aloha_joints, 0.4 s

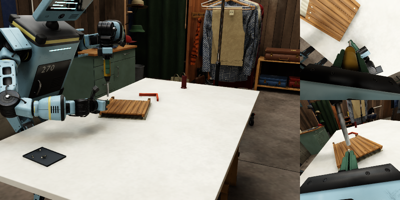R joints 70 38 -57 90 134 -51 95, 505 -48 871, -3 99 -16, 100 3 0, 2. L joints 127 3 -81 76 97 -101 -66, 508 -39 1039, 0 0 -100, 64 -76 0, 34. Torso joints 395. Base. Camera 1361 -1259 1328, -43 86 -29, 89 45 2
[2.217, 0.058, -1.420, 1.319, 1.692, -1.766, -1.157, 0.31, 1.218, 0.664, -1.000, 1.562, 2.336, -0.883, 1.663, 0.02, 0.395, 0.000, 0.000, 0.000]

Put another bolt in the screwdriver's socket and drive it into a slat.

[2.193, 0.065, -1.429, 1.342, 1.674, -1.748, -1.146, 0.22, 1.218, 0.664, -1.000, 1.563, 2.336, -0.883, 1.662, 0.00, 0.395, 0.000, 0.000, 0.000]
